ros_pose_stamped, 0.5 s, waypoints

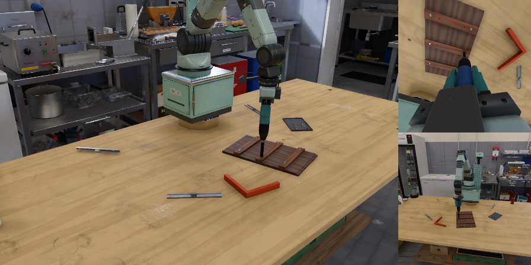R 447 -83 173, -3 0 -100, 64 -77 -1, 36. Camera 1220 -1065 647, -69 60 -40, 66 75 0
pose: {position: {x: 0.4465, y: -0.0834, z: 0.1729}, orientation: {x: -0.940, y: -0.340, z: 0.013, w: 0.002}}
gripper: {position: 0.0358}

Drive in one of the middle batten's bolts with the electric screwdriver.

pose: {position: {x: 0.4461, y: -0.0839, z: 0.1707}, orientation: {x: -0.940, y: -0.340, z: 0.012, w: 0.001}}
gripper: {position: 0.0261}
